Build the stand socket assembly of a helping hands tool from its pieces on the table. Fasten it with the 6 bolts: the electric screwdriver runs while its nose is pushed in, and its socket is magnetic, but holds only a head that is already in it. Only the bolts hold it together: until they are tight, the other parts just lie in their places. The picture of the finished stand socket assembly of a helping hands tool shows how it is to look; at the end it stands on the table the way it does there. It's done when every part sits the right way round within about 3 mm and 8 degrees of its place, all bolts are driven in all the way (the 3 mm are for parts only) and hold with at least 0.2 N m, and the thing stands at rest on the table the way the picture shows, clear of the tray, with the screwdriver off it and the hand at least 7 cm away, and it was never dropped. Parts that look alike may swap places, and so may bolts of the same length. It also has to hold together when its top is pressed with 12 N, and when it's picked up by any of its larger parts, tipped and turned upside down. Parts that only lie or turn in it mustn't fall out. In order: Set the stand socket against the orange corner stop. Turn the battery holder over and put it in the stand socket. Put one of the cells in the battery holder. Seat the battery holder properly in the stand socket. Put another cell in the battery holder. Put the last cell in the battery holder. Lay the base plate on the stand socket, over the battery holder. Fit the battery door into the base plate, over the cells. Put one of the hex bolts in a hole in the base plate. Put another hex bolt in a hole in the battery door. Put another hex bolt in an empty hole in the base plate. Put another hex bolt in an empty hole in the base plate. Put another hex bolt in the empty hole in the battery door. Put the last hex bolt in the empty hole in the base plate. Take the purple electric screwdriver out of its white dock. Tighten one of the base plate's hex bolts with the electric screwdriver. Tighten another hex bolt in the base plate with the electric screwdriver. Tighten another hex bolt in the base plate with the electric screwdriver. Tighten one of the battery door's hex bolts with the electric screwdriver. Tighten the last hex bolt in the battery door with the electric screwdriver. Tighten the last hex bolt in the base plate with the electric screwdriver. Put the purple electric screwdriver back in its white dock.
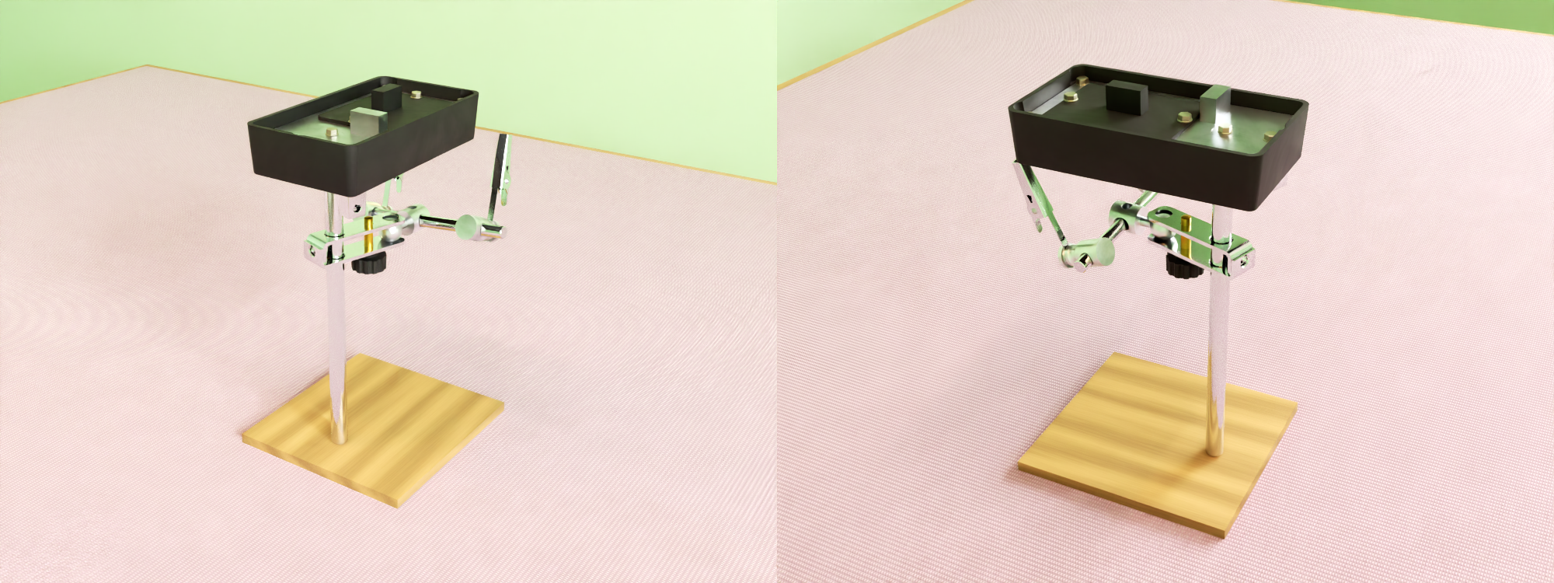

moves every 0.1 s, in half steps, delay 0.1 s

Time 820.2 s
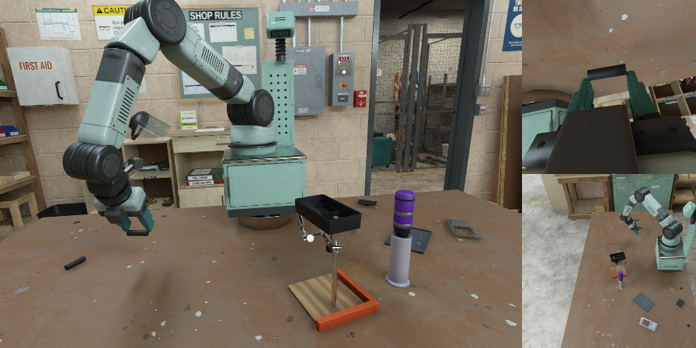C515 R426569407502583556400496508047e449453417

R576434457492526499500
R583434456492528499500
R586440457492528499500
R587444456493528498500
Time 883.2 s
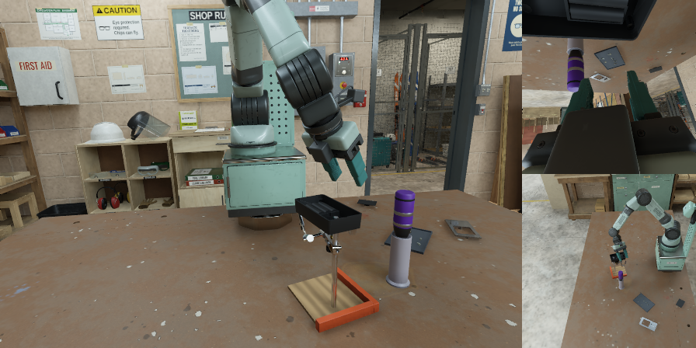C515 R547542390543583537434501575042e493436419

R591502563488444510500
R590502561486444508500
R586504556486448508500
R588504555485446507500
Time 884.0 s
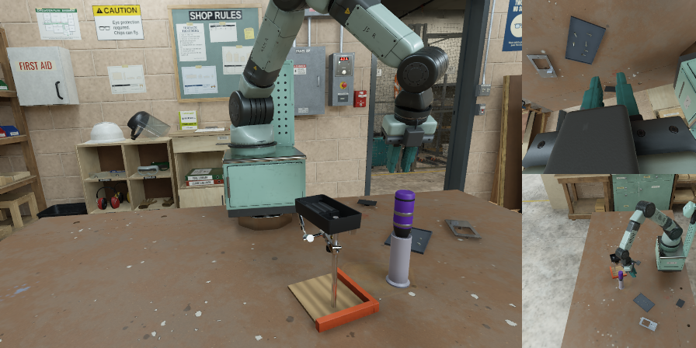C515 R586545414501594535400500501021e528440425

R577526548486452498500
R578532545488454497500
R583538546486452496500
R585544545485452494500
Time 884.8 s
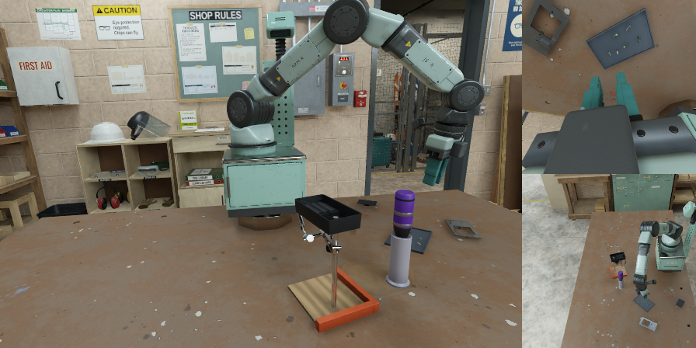C515 R619562434489599513423500437021e558458434

R575566542491458489500
R571568541492460491500
R571570541492460491500
R567574536494462489500
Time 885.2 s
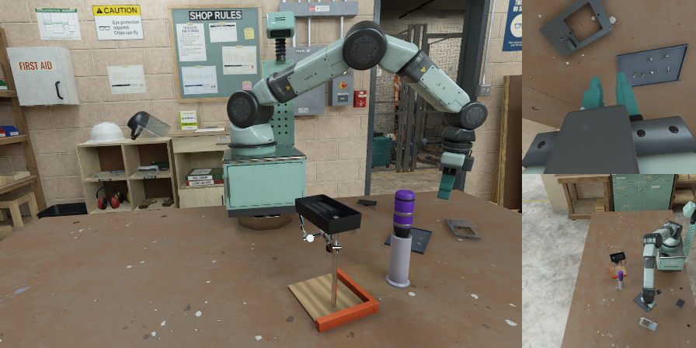C515 R634576443493600505445500416021e570473440

R561572531494466489500
R546560525495474491500
R535546518497480493500
R522530508499488496500
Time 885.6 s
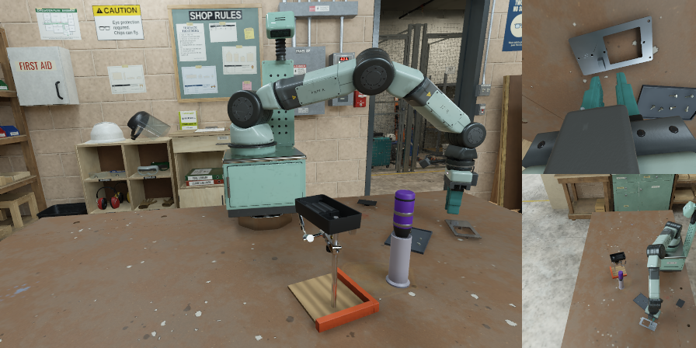C515 R644589448499600501463500407021e577486446

R511518507499494498500
R504508502
hold
hold
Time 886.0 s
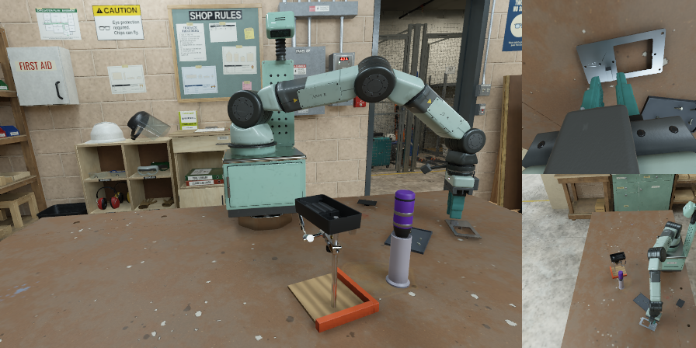C515 R646592449499600500466500406021e578489447

R500500500
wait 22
R500504500
R502510499
R502516499
R502520499
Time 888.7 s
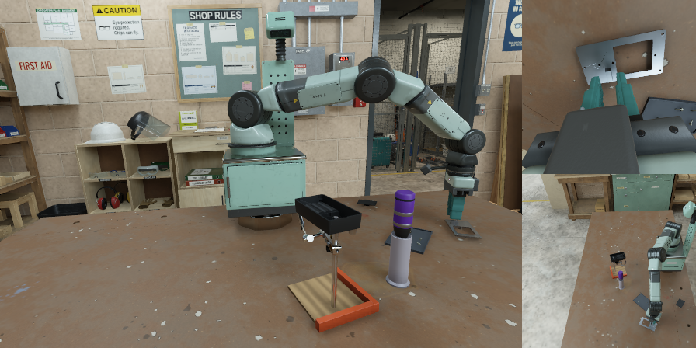C515 R646593449499600500466500406021e578490447

R502520499
R502518499
R500512500
R500508500
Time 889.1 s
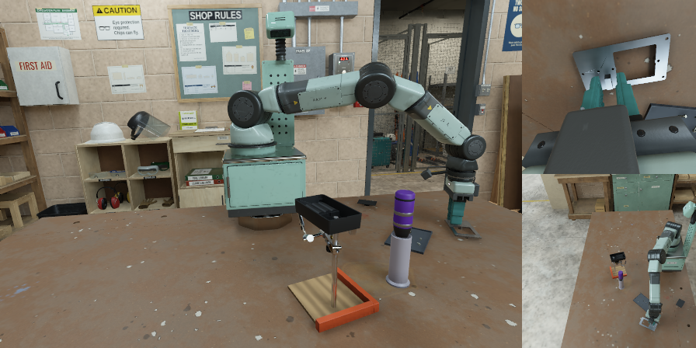C515 R646597448499600500466500406021e579493447

hold
R500500500500500500478
hold
hold
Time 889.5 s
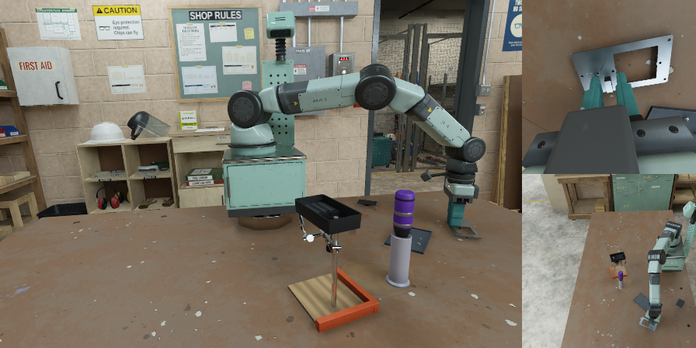C515 R646597448499600500466500406021e579494447

hold
hold
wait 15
R500494500
R499486498
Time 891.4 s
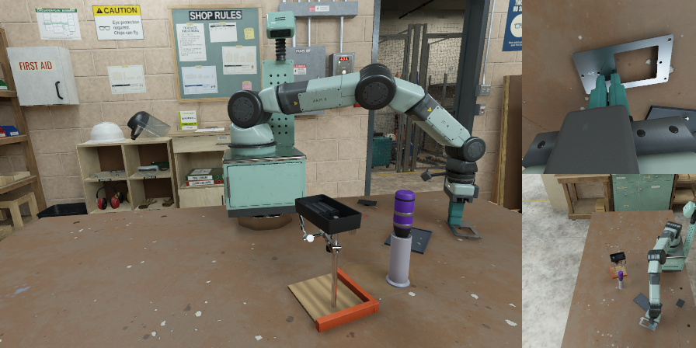C515 R646597448499600500466500406007e579493447

R497470493500504500500
R491456482500510500500
R482442468500516500500
R475436456500522500500
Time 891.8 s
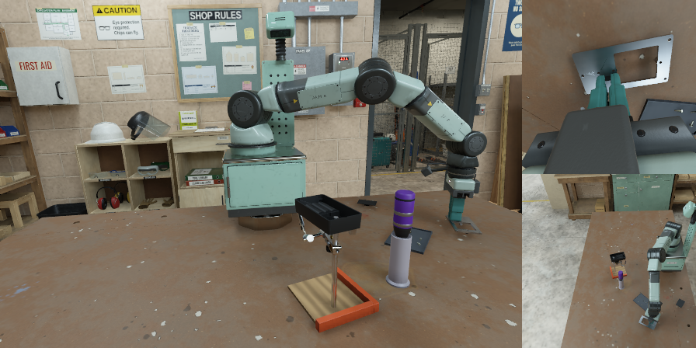C515 R645591446499600500461500408007e576486445

R468426444500528500500
R463424435502532499500
R461424432502534499500e453436461
R458426431501536502500
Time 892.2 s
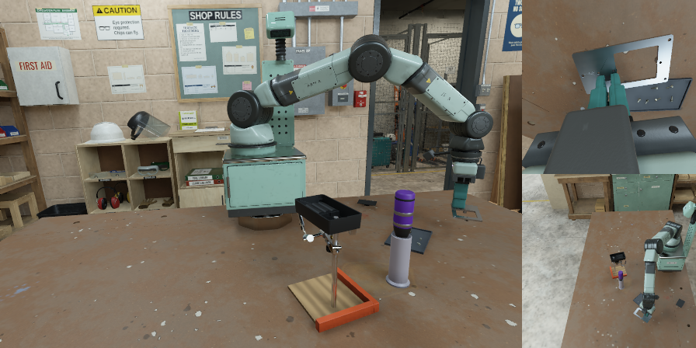C515 R639577436500600501446501416007e570474440

R454426429500538500500
R452430434500538500500
R446432433500540500500
R442436434500540500500
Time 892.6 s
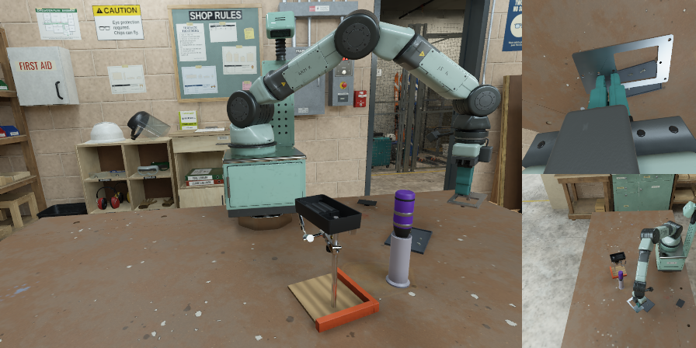C515 R629561420501600501423501436007e558459433

R436442433500542500500
R435448435500542500500
R431450430500544500500
R425450429500548500500
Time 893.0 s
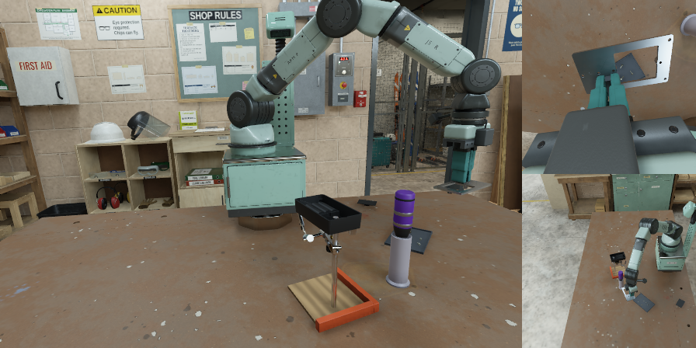C515 R615549406501600501407502463007e546449430

R417456431502550499500
R412462435502552499500
R409472437500554500500
R408480443500554500500
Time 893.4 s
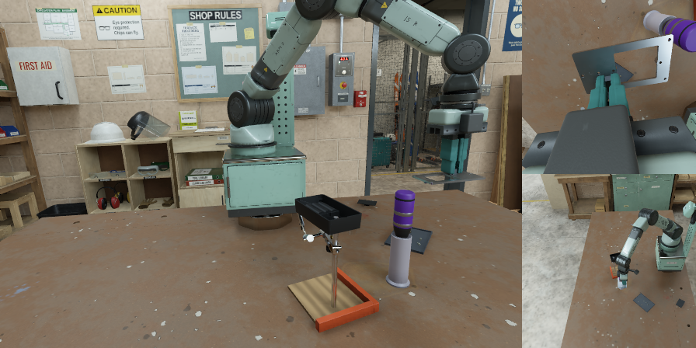C515 R600541393503600501400503494007e537442429

R405490445500554500500
R401496446500556500500
R405500455500554500500
R401500459497554500500e457480501
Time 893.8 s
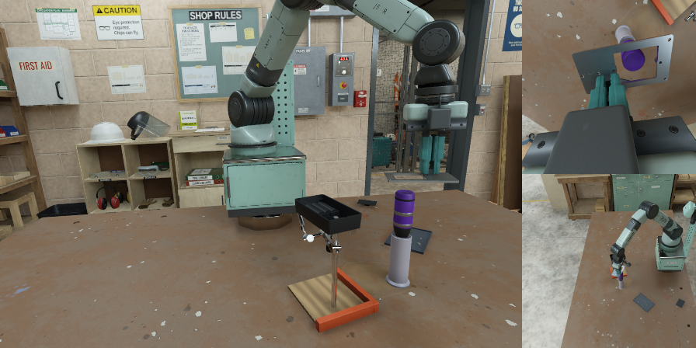C515 R578539380503600500408503538007e526435429

R401500466497554500500
R399502470500556500500
R396504473500558500500
R400506475498554501500
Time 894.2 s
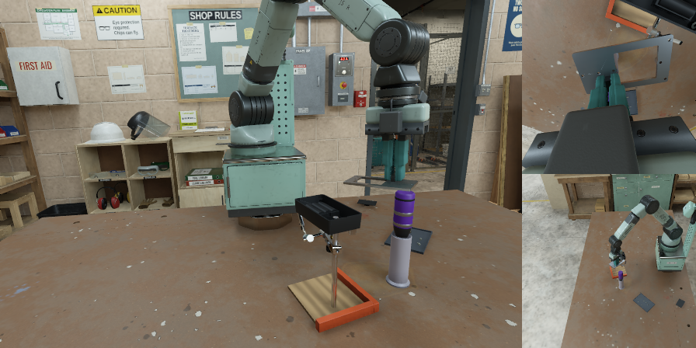C515 R557539374503600498430504571007e518432430

R406510478498550501500
R418514484500544500500
R438518490500532500500
R459516497500522500500
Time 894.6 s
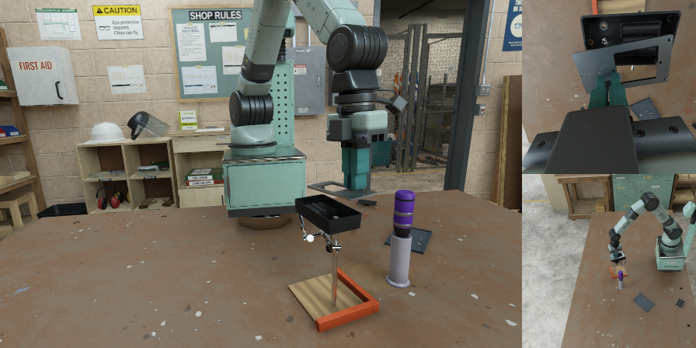C515 R539542369502600496458504591007e513431429

R482514499
R493510501498504501500
hold
R500500500500500500500
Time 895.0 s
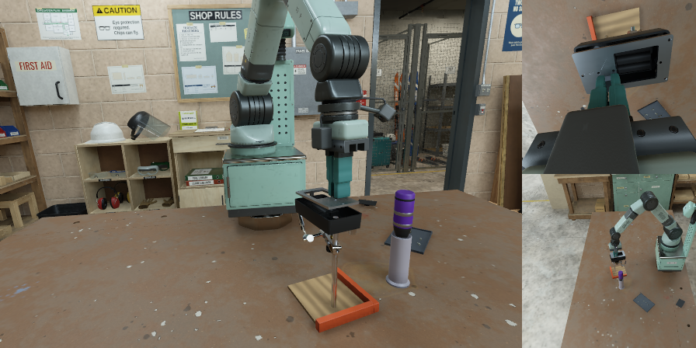C515 R535545369502600495465505594007e513431429

hold
hold
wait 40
R500500500
R500502500
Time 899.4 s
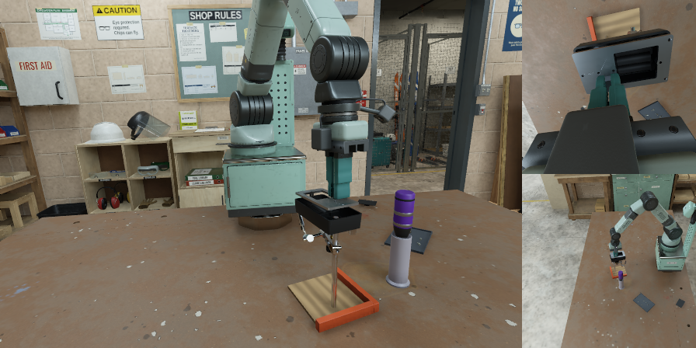C515 R535545369502600496465505594007e513431429

R500504500
R501506502
R503508500
R503508500
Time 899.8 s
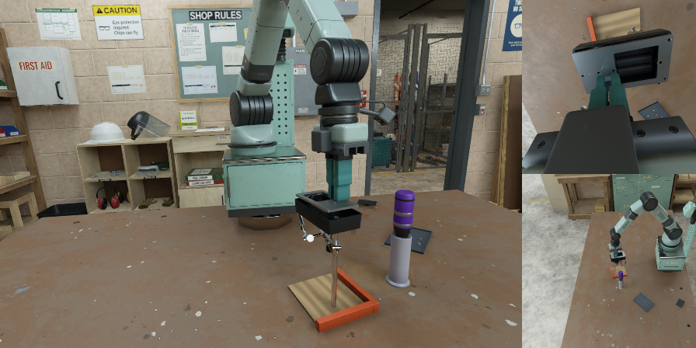C515 R535546369502600496465505594007e513432428

R500504500
hold
R500500500
hold
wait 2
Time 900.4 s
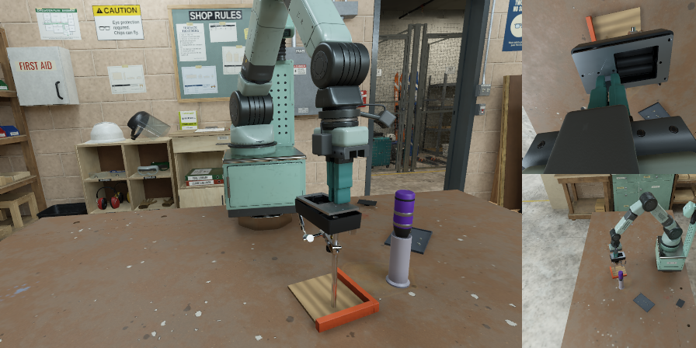C515 R535547369502600496465505594007e514432428

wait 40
R500500500
R500502500
hold
R501502502
R501504502
R501506502
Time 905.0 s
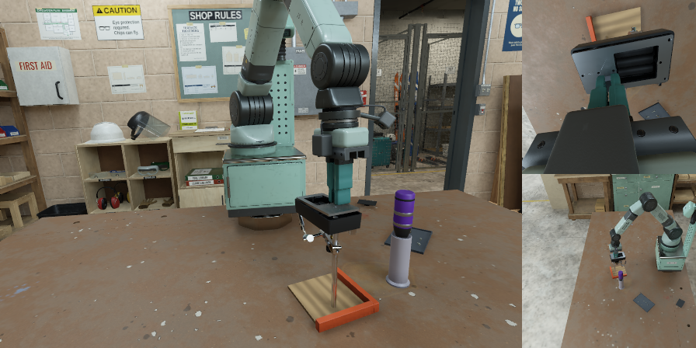C515 R535547369502600496465505594007e514432427

R500506500
R500506500
hold
R500502500
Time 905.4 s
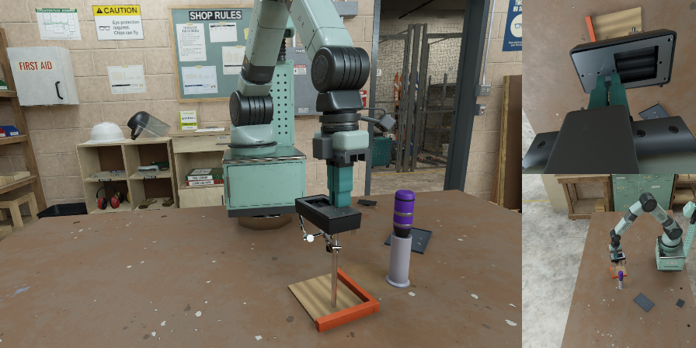C515 R535549369502600496465505594007e514433427

R500502500
R500504500503500500500
R500506500507500502500
R502508499508500504500
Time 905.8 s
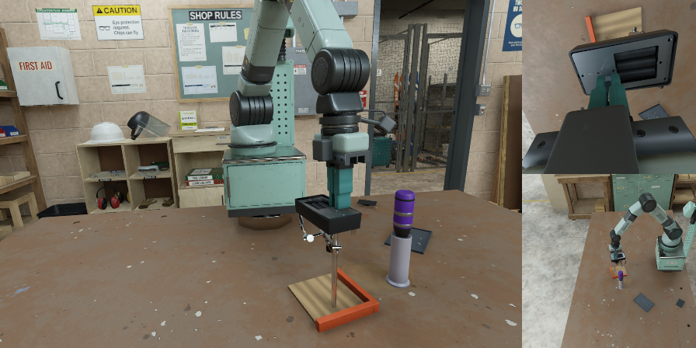C515 R535550369502600497465503594007e514434425

R500508500
R500506500
hold
hold
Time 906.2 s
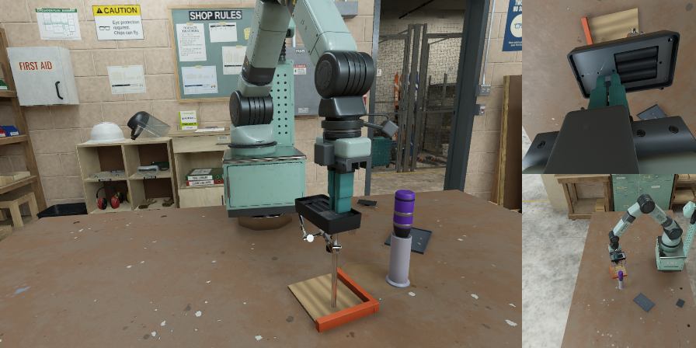C515 R535551369500600500465500594007e515435424

R500502500500502500500
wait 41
R500502500500500500514
R500502500500500500511
hold
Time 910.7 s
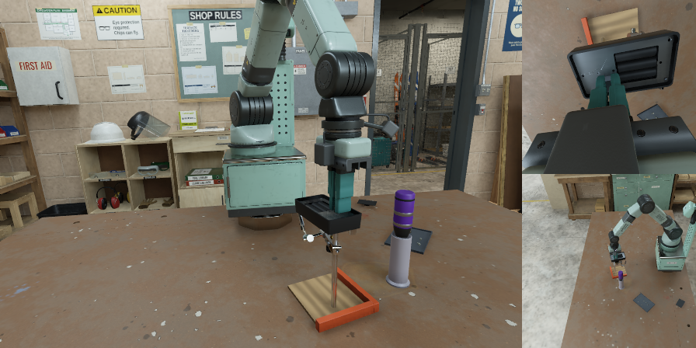C515 R535551369500600500465500594007e515435424

hold
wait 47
R500498500
R500492500
R503484503500498500500
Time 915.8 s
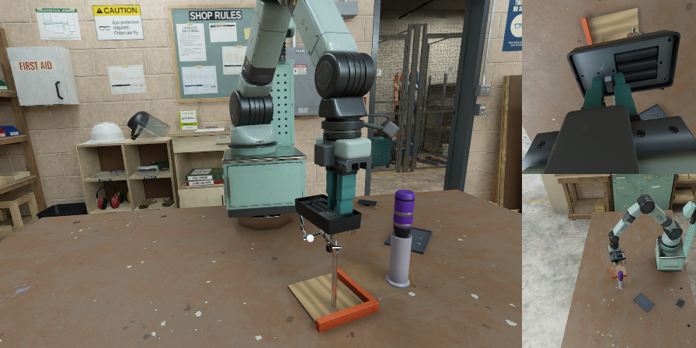C515 R535551369500600500465500594018e515435424

R505476509501496502500
R510472522504490502500
R516472536504484502500
R525480557505476503500
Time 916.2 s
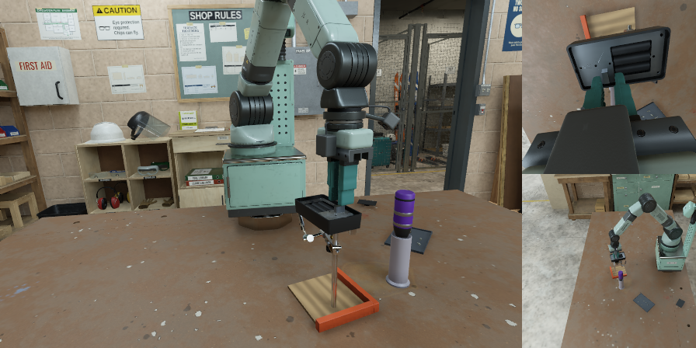C515 R537546372499600501461498592018e515432429

R536488576509466505504
R541494593511458507500
R544498603509454508500
R545500605509454508500
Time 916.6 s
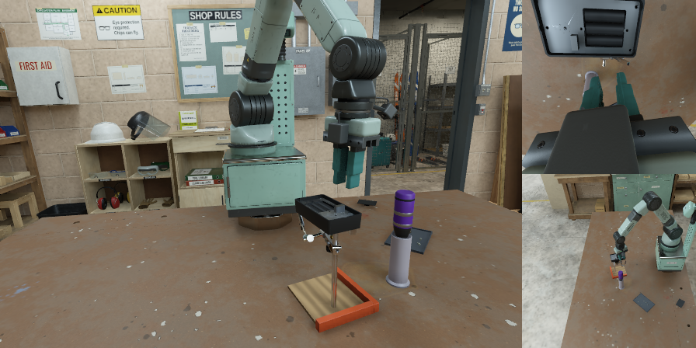C515 R543543386495600506442492581022e517428434

R544498603509454508500
R544498603509454511500
R546500602509454511500
R547502601508456509500
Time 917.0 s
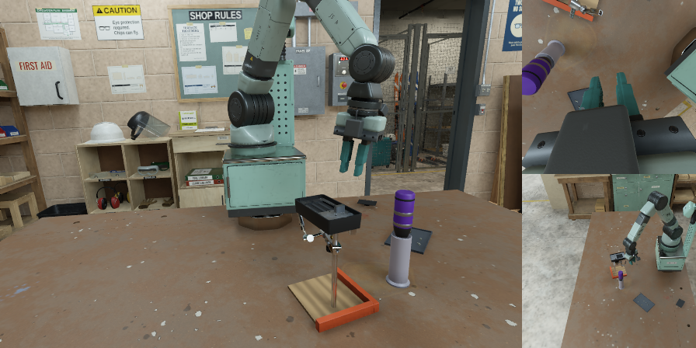C515 R554543411484598509417482553022e522425444

R548504598506456511500e530502522
R548506598504456512500
R545506595504456512500
R544508596503456513500
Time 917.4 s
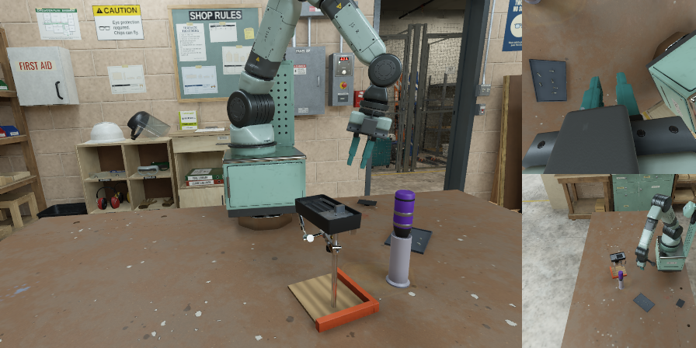C515 R563544431474597506406474523022e530426450

R544512596502456512500
R542520594502456512500
R541530593502456512500
R543538591499458511500
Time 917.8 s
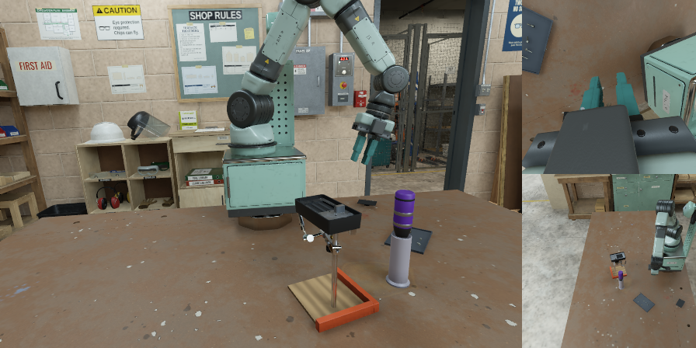C515 R571546449466594498406466496022e538429454

R543542589498458510500
R544544583498460510500
R543546579498462510500
R541550577495462509500
